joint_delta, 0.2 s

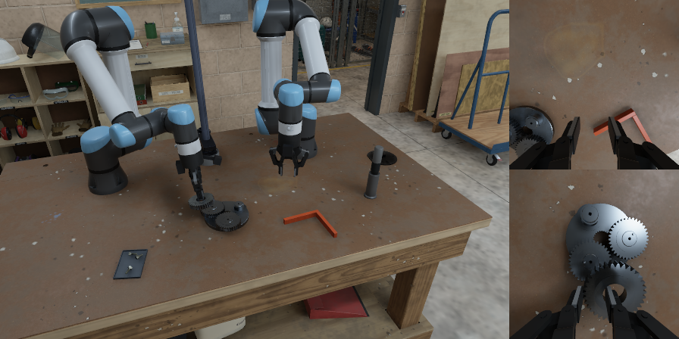R joints 27 0 132 141 88 -54, 374 -99 106, 12 10 -99, 98 -15 11, 31. L joints 12 -7 127 120 90 -16, 413 209 150, 0 0 -100, 47 88 0, 40. Camera 1419 -227 825, -81 25 -52, 30 95 -1

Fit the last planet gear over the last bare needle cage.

R567548463527509480490 L499500500499499499500
